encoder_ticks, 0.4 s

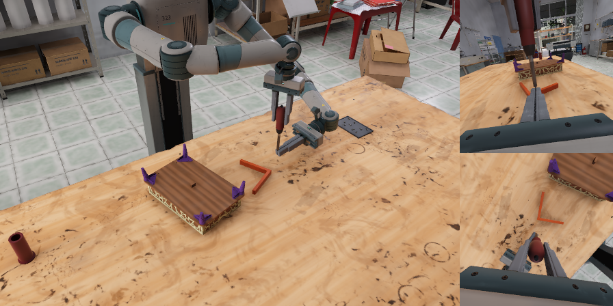R joints 90 -1 -88 71 -91 92 -45, 639 116 975, 0 0 -100, -89 -45 0, 36. L joints 37 33 -41 67 -53 72 -94, 639 128 822, 0 -98 -19, -100 0 0, 1. Torso joints 705. Base. Camera 1458 -644 1684, -66 44 -62, 55 83 0
3075,2031,1051,2852,1013,3094,1536,36,2464,2425,1579,2811,1444,2867,984,1,705,0,0,2048

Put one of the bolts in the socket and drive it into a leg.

3076,2028,1051,2848,1016,3097,1669,0,2464,2425,1579,2811,1444,2866,984,0,705,0,0,2048
